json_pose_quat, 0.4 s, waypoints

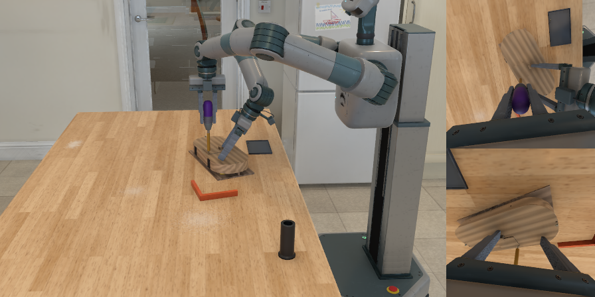R 581 90 831, 52 -8 -85, 16 99 0, 110. L 638 77 950, 0 -1 -100, -100 0 0, 34. Base. Camera 646 1947 1562, -3 -93 -36, -100 4 -1
{"right": {"position": [0.581, 0.090, 0.831], "rotation": [0.276, 0.076, 0.958, -0.022], "gripper": 0.110}, "left": {"position": [0.638, 0.077, 0.950], "rotation": [0.003, 0.706, -0.708, 0.003], "gripper": 0.034}, "base": [0.000, 0.000, 0.000]}

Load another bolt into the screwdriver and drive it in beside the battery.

{"right": {"position": [0.581, 0.090, 0.829], "rotation": [0.274, 0.077, 0.958, -0.018]}, "left": {"position": [0.638, 0.080, 0.951], "gripper": 0.024}}
